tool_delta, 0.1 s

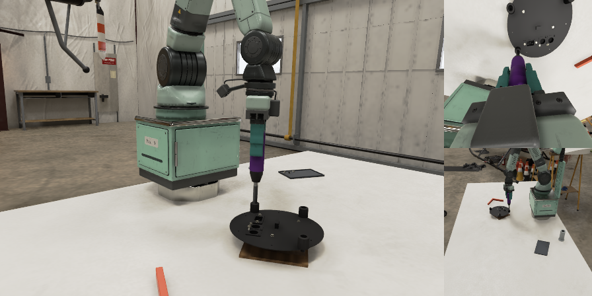R 84 141 733, 0 100 0, -20 0 -98, 33. Camera 1091, 0 19 98, 100 -2 0

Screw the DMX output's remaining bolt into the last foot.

R500499495500500500467
